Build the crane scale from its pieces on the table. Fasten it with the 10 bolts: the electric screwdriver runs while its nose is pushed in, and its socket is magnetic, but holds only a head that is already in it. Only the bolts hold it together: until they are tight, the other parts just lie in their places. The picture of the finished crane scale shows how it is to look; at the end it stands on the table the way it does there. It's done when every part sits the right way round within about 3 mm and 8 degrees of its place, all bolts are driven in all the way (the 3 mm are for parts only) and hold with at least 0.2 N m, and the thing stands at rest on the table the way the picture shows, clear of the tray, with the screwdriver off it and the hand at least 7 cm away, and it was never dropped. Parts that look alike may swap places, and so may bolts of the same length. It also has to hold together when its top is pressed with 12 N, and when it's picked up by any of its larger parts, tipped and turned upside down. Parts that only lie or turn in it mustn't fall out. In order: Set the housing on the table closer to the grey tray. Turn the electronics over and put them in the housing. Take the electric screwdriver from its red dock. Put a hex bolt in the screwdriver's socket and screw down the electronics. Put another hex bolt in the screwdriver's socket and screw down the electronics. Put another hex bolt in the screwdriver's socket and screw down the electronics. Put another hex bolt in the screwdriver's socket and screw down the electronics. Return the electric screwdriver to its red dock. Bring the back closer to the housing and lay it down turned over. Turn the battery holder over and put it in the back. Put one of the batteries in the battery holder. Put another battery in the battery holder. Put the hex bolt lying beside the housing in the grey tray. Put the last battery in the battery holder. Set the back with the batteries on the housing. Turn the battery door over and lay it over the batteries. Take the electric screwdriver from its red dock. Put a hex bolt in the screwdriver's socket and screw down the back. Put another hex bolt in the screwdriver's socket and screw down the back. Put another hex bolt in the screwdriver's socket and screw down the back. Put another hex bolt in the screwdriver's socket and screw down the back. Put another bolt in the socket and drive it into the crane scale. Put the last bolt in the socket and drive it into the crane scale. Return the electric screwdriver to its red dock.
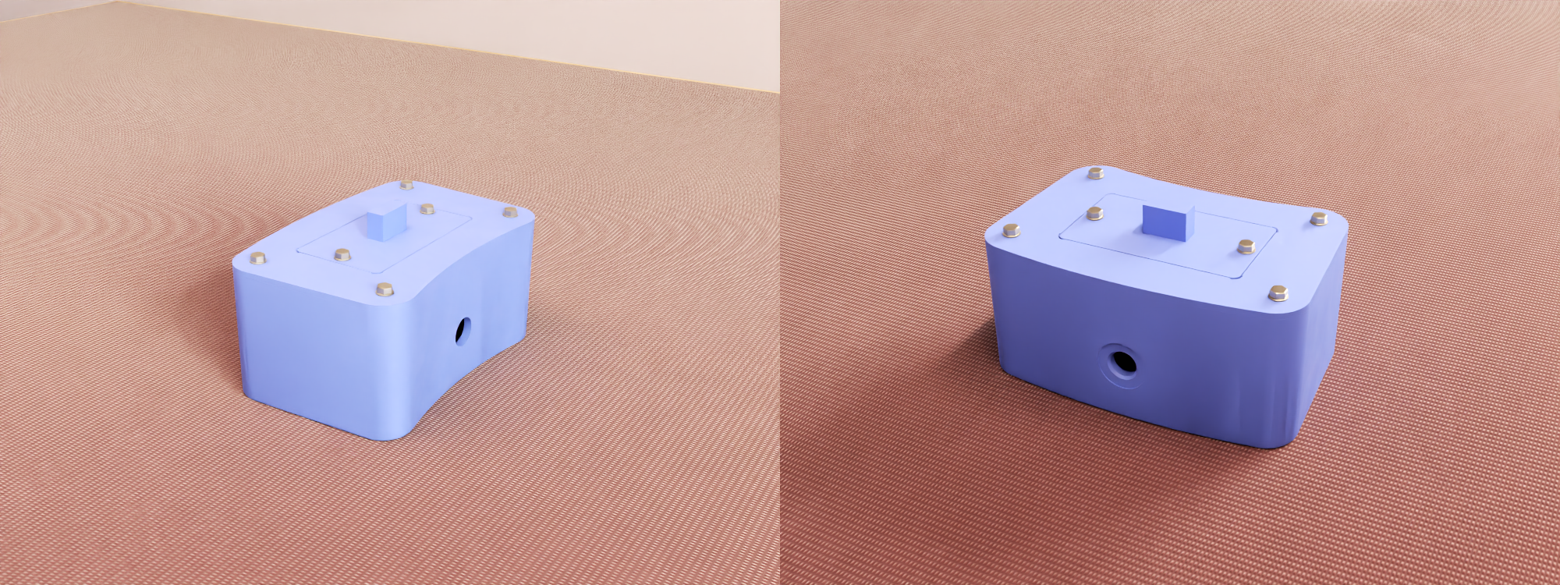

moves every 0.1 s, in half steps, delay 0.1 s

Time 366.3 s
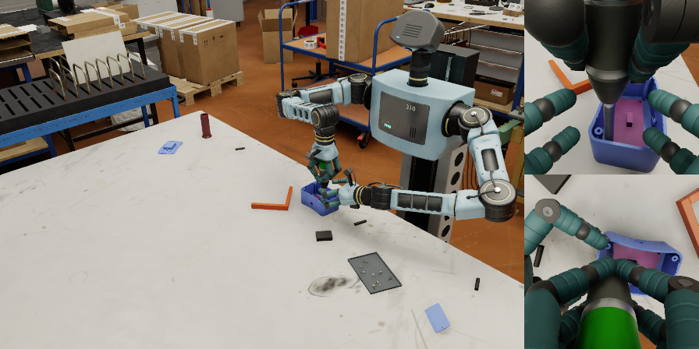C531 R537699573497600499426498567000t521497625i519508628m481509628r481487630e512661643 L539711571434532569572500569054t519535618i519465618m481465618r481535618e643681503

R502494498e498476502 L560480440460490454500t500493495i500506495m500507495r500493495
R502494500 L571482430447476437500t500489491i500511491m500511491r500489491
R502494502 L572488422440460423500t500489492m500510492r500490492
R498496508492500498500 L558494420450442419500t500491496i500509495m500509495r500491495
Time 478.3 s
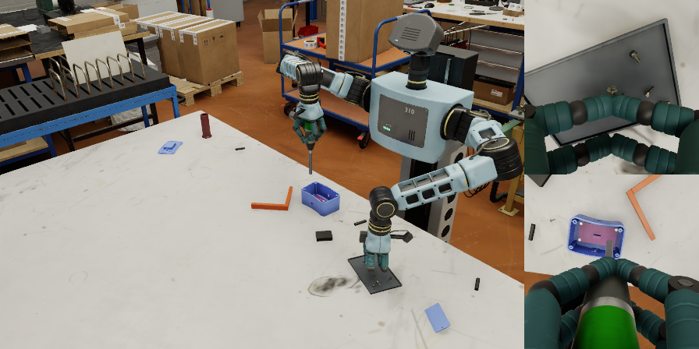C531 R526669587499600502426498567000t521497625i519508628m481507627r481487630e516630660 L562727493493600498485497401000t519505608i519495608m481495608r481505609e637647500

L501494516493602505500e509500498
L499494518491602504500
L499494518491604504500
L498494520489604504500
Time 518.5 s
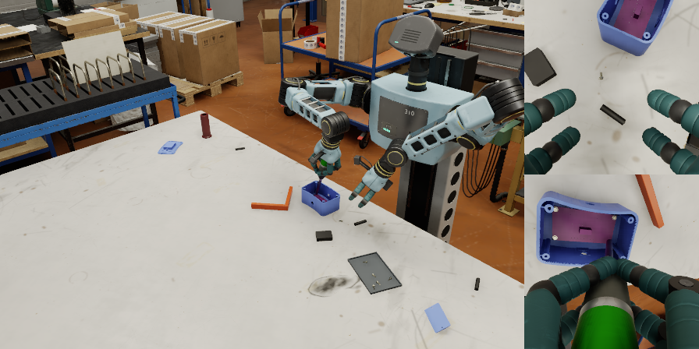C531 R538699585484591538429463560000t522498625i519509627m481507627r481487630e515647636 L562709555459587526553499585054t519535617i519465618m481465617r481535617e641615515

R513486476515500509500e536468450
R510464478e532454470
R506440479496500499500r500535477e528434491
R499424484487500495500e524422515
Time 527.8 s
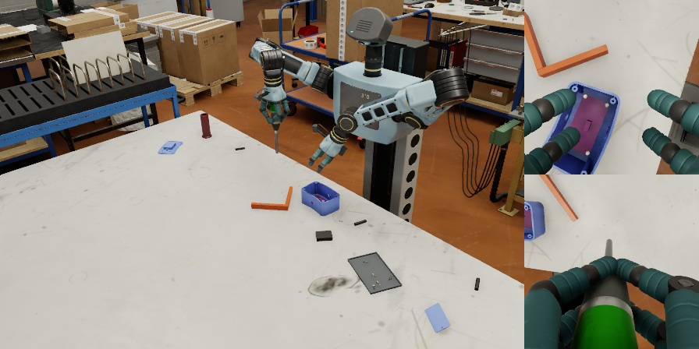C531 R497669633498600501426498567000t522498625i519509628m481506627r481487630e488627707 L532700600459587527554499584054t519535617i519465618m481465617r481535617e618619556

B496428499
B495426499
B495426499
B495426500
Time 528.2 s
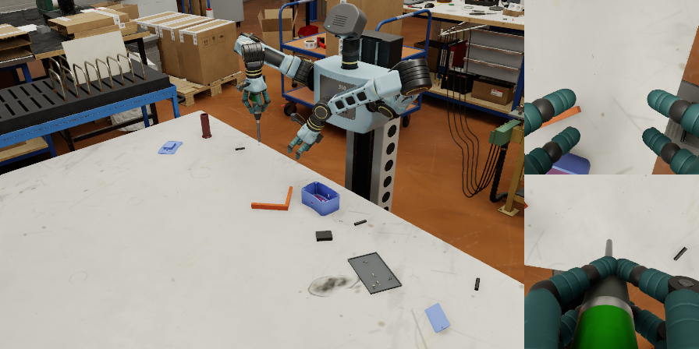C531 R480669659499600501426498568000t522498625i519509628m481506627r481487630e471627732 L515700626459587527554499584054t519535617i519465618m481465617r481535617e601619582

B495426499
B495427499
B495429499
B495431500
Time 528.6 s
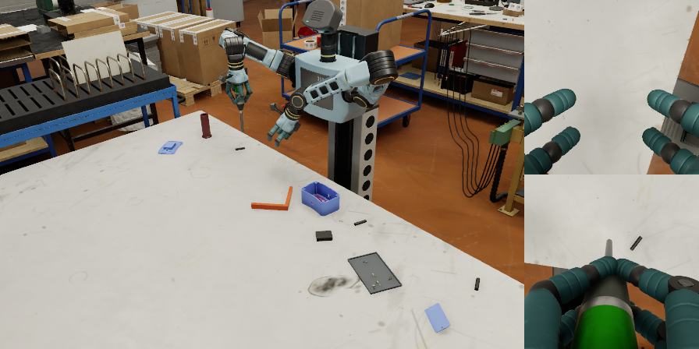C531 R464669682499600501426498568000t522498625i519509628m481506627r481487630e454627759 L500700649459587527554499584054t519535617i519465618m481465617r481535617e583619608

B496434500
B496437500
B496440499
B496444499
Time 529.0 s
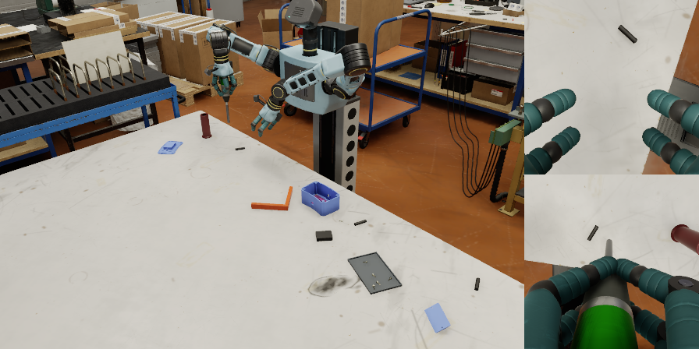C531 R446669709499600501426499568000t522498625i519509628m481506627r481487630e438627783 L482700677460587527554499584054t519535617i519465618m481465617r481535617e567619632

B497449499
B497454500
B497459500
B498465500
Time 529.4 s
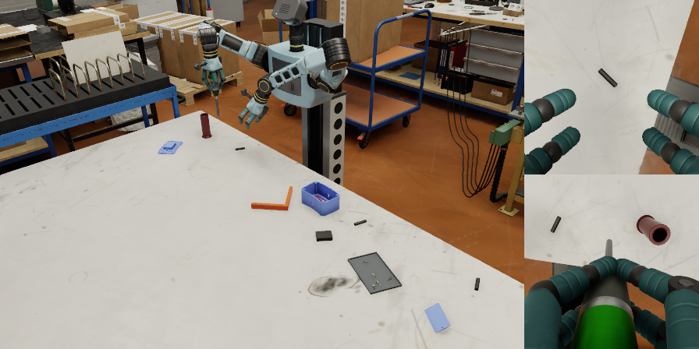C531 R435669727499600500427499568000t522498625i519509628m481506627r481487630e426627802 L470700694460588527554499584054t519535617i519465618m481465617r481535617e555619651

B498471500
B498477500
B499482500
B500489500
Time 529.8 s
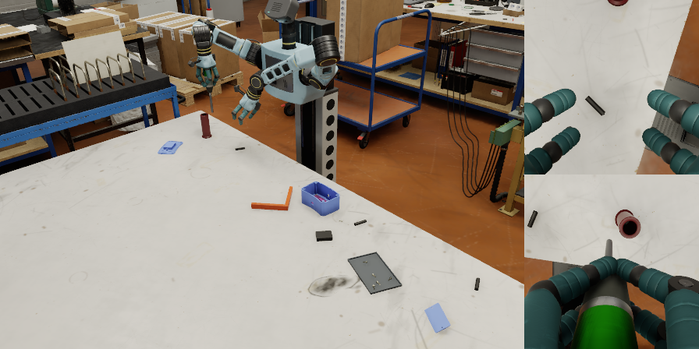C531 R427669739499600501427499568000t522498625i519509628m481506627r481487630e419627812 L462700706460588527554499584054t519535617i519465618m481465617r481535617e548619661

B500495500
hold
R504496499502500500500
hold
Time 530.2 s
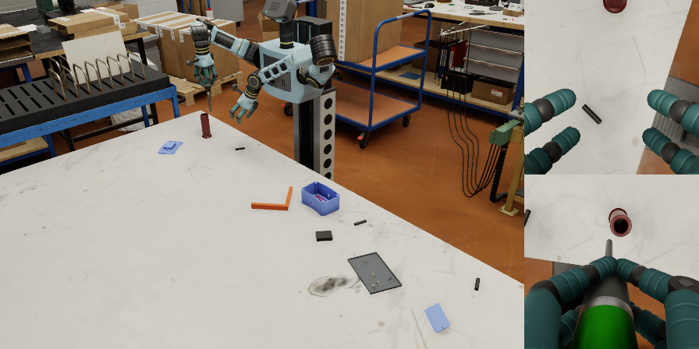C531 R425669742499600501427499568000t522498625i519509628m481506627r481487630e417627815 L460700709460588527554499584054t519535617i519465618m481465617r481535617e546619664

hold
R502498502
hold
hold
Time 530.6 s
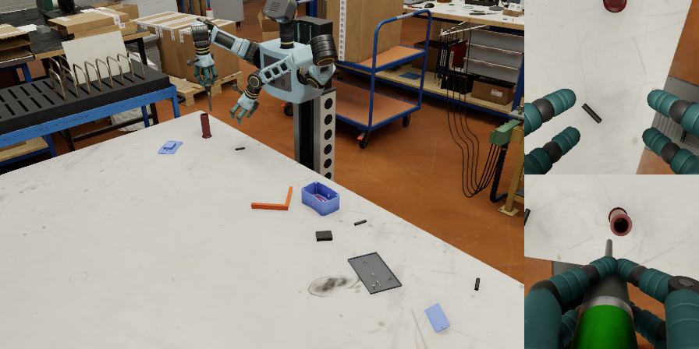C531 R425669742499600501427498568000t522498625i519509628m481506627r481487630e417627815 L460700709460587527554499584054t519535617i519465618m481465617r481535617e546619664

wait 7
R502496500 L502498500
R493486497 L507496487499492494500e507508493
R482472490 L514492470501482486500e517516487
R465454481 L525488444501468476500e526526483
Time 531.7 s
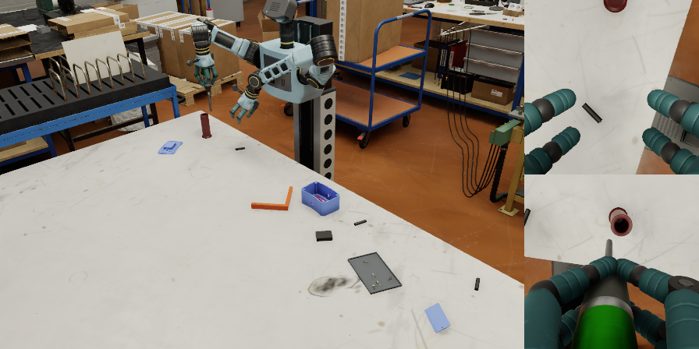C531 R425669741499600501427498568000t522498625i519509628m481506627r481487630e417627814 L461700708460588526554499584054t519535617i519465618m481465617r481535617e546619664

R452442474 L533486423500456467500e530532479
R452442474 L539482406499448461500e529538477
R458448478498502500500 L540482398498442457500e521542476
R472464486 L539480392494440456500e513544476
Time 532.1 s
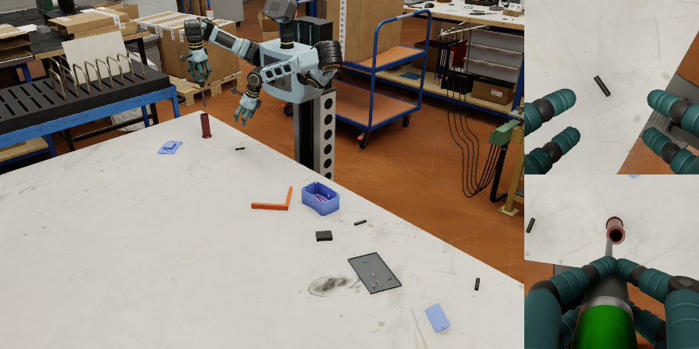C531 R419662738499600501427498568000t522498625i519509628m481506627r481487630e418625810 L464698699467592521538493592054t519535617i519465618m481465617r481535617e551624660

L540482390490438457500e504542478
R496490499 L540482390487436461500e498536481
L537482395485438462500e492528486
L532486408486446469500
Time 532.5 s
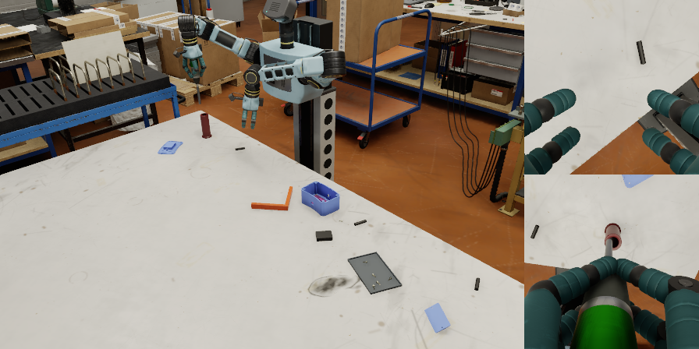C531 R415657736499600501427499569000t522498625i519509628m481506627r481487630e419624807 L471695679486599509500491600054t519535617i519465618m481465617r481535617e554631657

L525488425489456473500
L515492452491472482500
hold
hold
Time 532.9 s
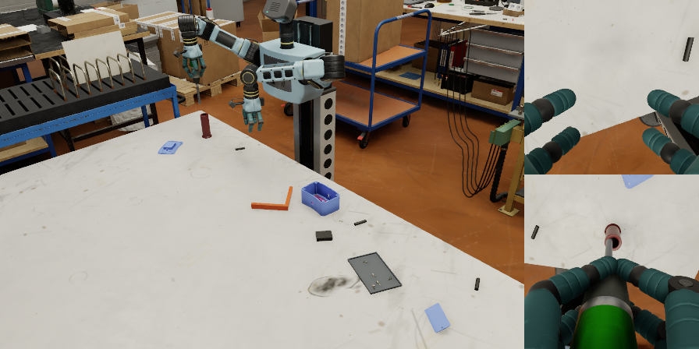C531 R415657736499600501427499569000t522498625i519509628m481506627r481487630e419624807 L476693666500600502473498596054t519535617i519465618m481465617r481535617e553633656

L502498498
hold
hold
hold
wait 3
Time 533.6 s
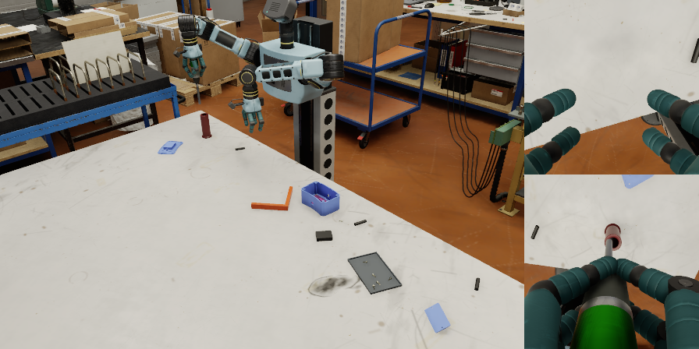C531 R415657736499600501427499569000t522498625i519509628m481506627r481487630e419624807 L476693664502600500471500596054t519535617i519465618m481465617r481535617e552633656

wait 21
R503502505
R505514507
R508530514
R511544518
R512550523
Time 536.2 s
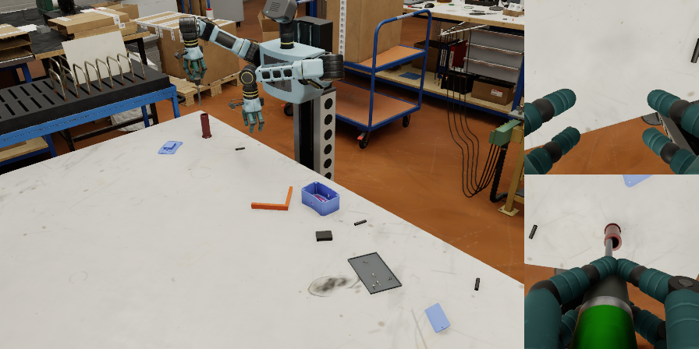C531 R415660737499600501427499569000t522498625i519509628m481505627r481487630e419625808 L476693664502600500471500596054t519535617i519465618m481465617r481535617e552633656

R510550522500498500500
R508542520
R506528513r500533479
hold
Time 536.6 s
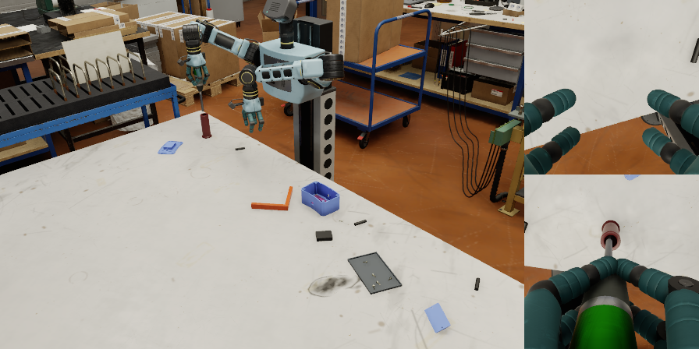C531 R417668740499600501427499568000t522498625i519509628m481505627r481487630e417628813 L476693664502600500471500596054t519535617i519465618m481465617r481535617e552633656

hold
hold
Rm500477484
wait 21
R502500502
R501508504
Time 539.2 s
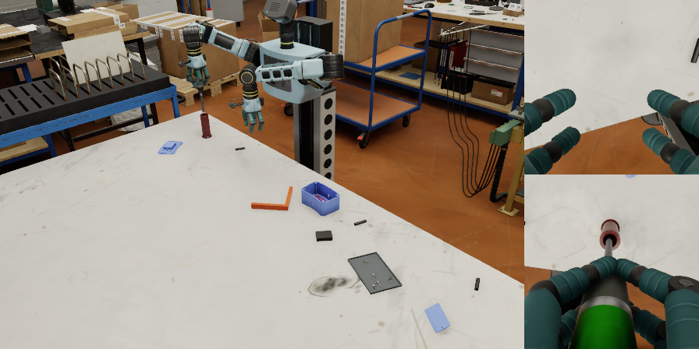C531 R417669740499600501427499568000t522498625i519509628m481505627r481487630e416629814 L476693664502600500471500596054t519535617i519465618m481465617r481535617e552633656

R501518506
R503530507502500498500
R503542505
R502552502e493514503
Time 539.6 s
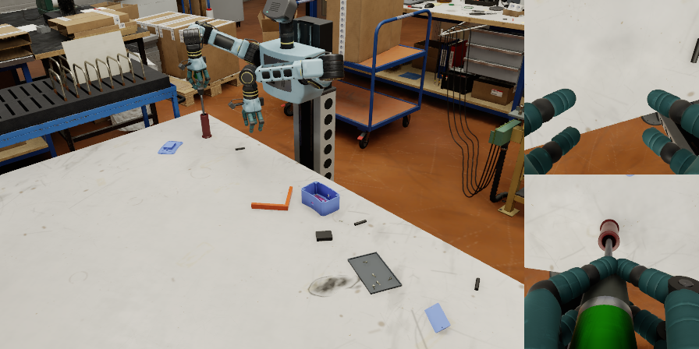C531 R417673741499600501427499568000t522498625i519509628m481505627r481487630e416630814 L476693664502600500471500596054t519535617i519465618m481465617r481535617e552633656

R502558498
R500560498
R502560498
R502560502t496509494
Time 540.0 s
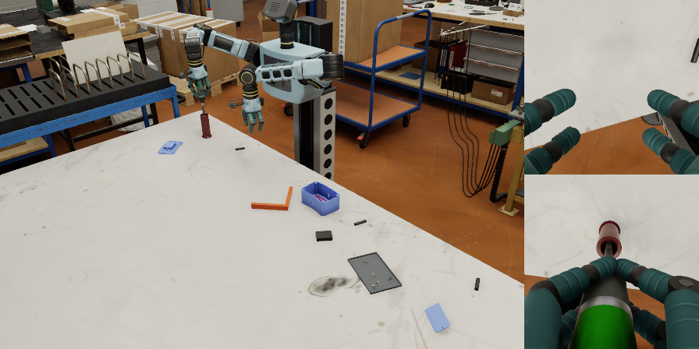C531 R417681740500600502427498568000t522498625i519509628m481505627r481487630e414633814 L476693664502600500471500596054t519535617i519465618m481465617r481535617e552632656

R501558504
R503556505
R503546505
hold
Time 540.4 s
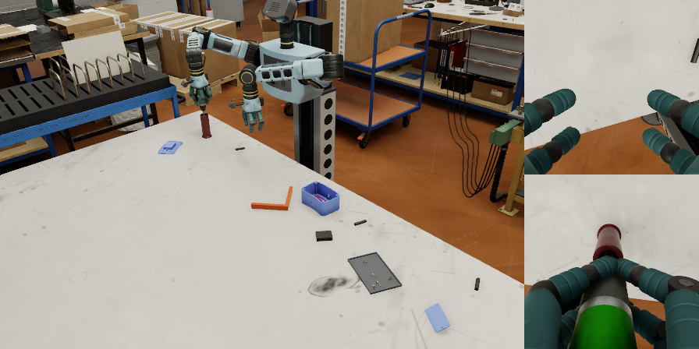C531 R417692740500600502427498568000t522498625i519508628m481505627r481487630e413637815 L476693664502600500471500596054t519535617i519465618m481465617r481535617e552632656

R502512502
hold
hold
hold
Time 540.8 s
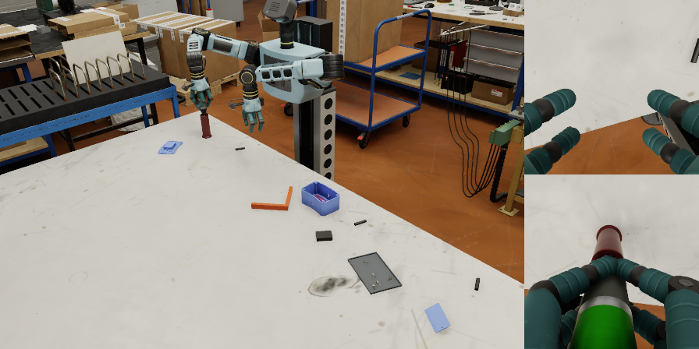C531 R417695741500600502427498568000t522498625i519508628m481505627r481487630e412638815 L476693664502600500471500596054t519535617i519465618m481465617r481535617e552632656

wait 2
R502500502
R502502502
R502506502
R502508502
R502510500
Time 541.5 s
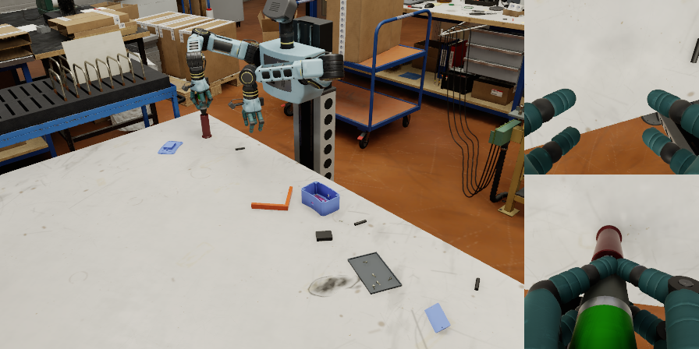C531 R417696741500600502427499568000t522498625i519508628m481505627r481487630e412639815 L476693664502600500471500596054t519535617i519465618m481465617r481535617e552632656

R502510500
R500510500
R500510500
R500510502
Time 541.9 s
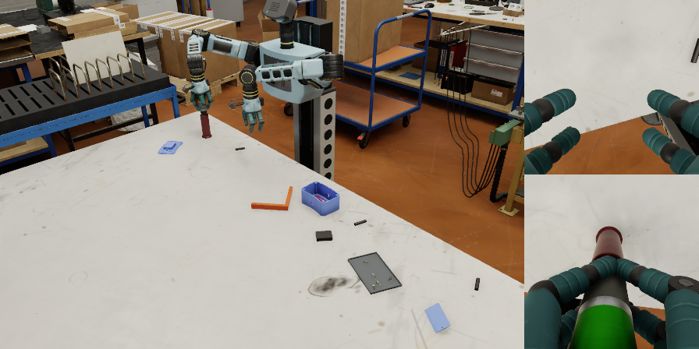C531 R417698741500600502427498568000t522498625i519508628m481505627r481487630e412639815 L476693664502600500471500596054t519535617i519465618m481465617r481535617e552632656

R500510500
R500496500
R500494500
hold
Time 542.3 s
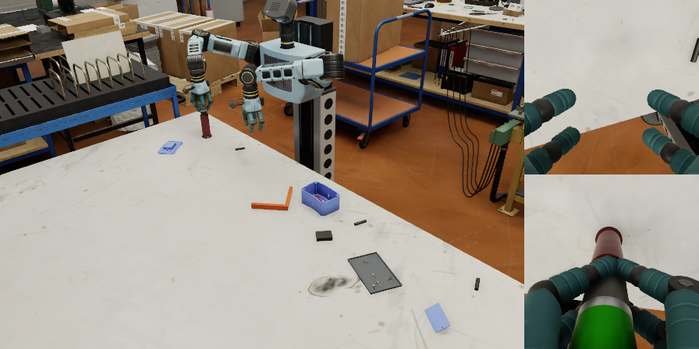C531 R417699741500600502427498568000t522498625i519508628m481505627r481487630e412640815 L476693665502600500471500596054t519535617i519465618m481465617r481535617e552632656

hold
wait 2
R500498500t498509494
Rt498502498i500483490m500487491r500523487
Rt498484505i500506501m500510502r500499499
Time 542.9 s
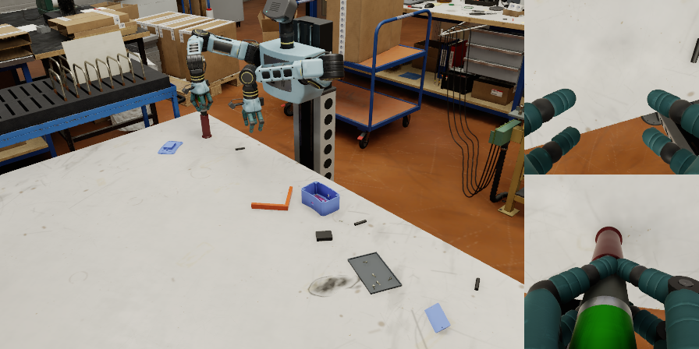C531 R417699741500600502427498568000t522498625i519508628m481505627r481487630e412640815 L476693664502600500471500596054t519535617i519465618m481465617r481535617e552632656

Rt497467506i500526503m500530504r500479501
Rt497468506i500531503m500534504r500475501
Rt496463503i500527502m500529502r500474500
Rt498482500i500513500m500513500r500485500
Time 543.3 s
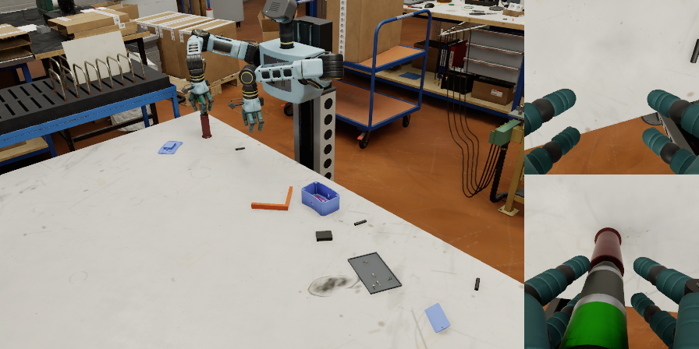C531 R416699740500600502427498568046t520469631i519531631m481531631r481469631e412640815 L476693664502600500471500596054t519535617i519465618m481465617r481535617e552632656

Rt499495500i500504500m500504500r500496500
Rt500503500r500502500
hold
Rt500503500
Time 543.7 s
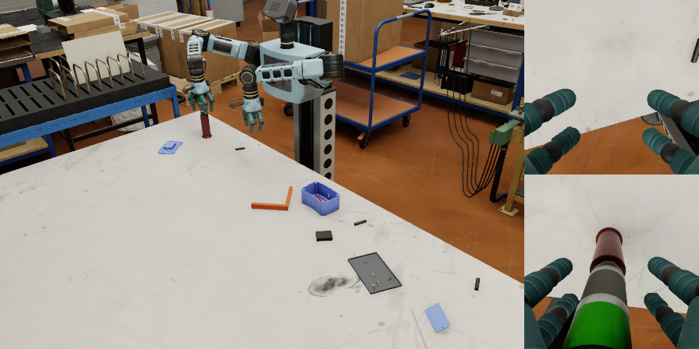C531 R417699740500600502427498568063t518460631i519539631m481539631r481461631e412640815 L476693664502600500471500596054t519535617i519465618m481465617r481535617e552632656

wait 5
R502490502
R504474503
R504454503
R501434504
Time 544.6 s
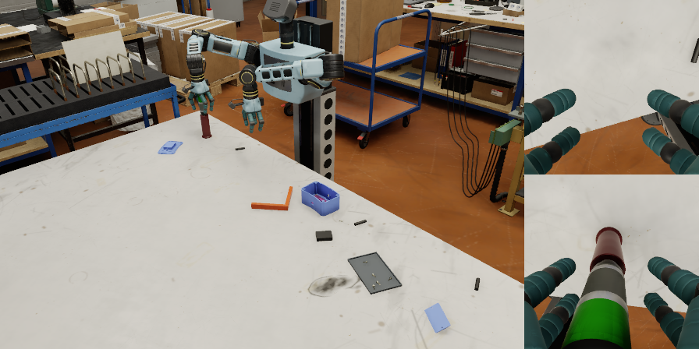C531 R417697740500600502427499568061t518462631i519539631m481538631r481462631e412639815 L476693664502600500471500596054t519535617i519465618m481465617r481535617e552632656

R499420504
R502414502
R502410500
R504408501500500500500
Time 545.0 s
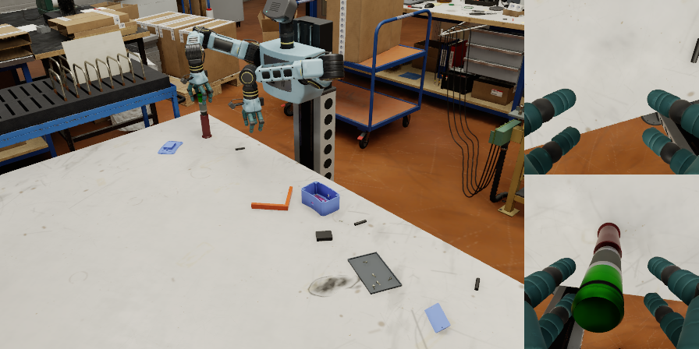C531 R417688741500600502427499568061t518462631i519539631m481538631r481462631e413636815 L476693664502600500471500596054t519535617i519465618m481465617r481535617e552632656

R504412501e516464491
R504422501
R502442500
R502464500
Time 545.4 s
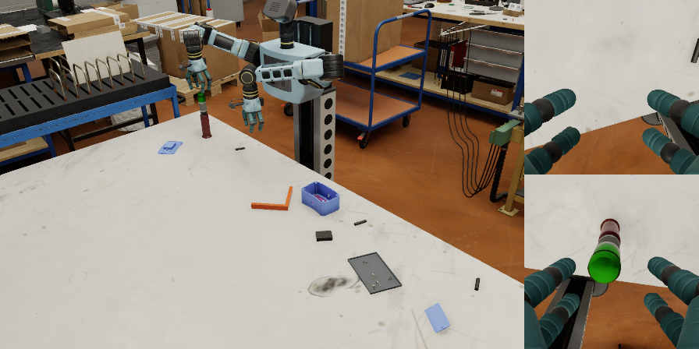C531 R417672741500600501427499568061t518462631i519539631m481538631r481462631e415631814 L476693664502600500471500596054t519535617i519465618m481465617r481535617e552632656

hold
hold
hold
hold
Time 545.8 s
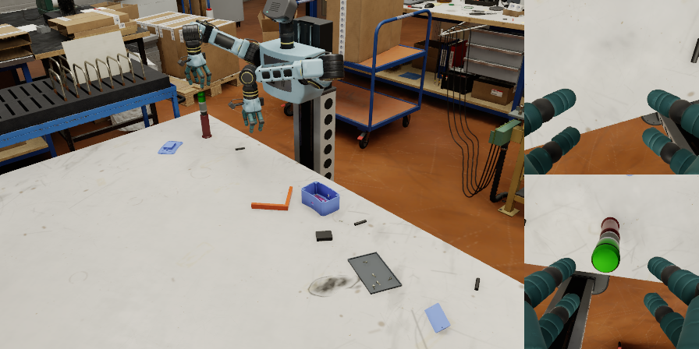C531 R417668740500600502427499568061t518462631i519539631m481538631r481462631e416629813 L476693664502600500471500596054t519535617i519465618m481465617r481535617e552633656

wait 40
B503502500
B512508500
B524516500
B536524500
